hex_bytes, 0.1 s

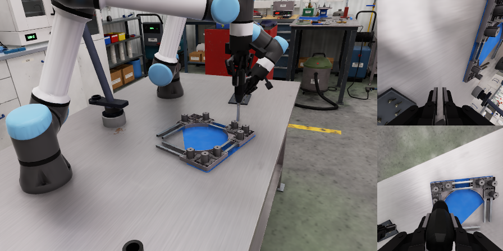R 167 289 975, 0 100 2, -72 1 -69, 34. L 231 448 1245, -61 76 -20, -49 -57 -66, 9. Camera 1283, -2 43 90, 100 4 0

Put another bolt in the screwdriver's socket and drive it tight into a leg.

82F8048578037FF7D2B637AD7C28048BC84B945E0B
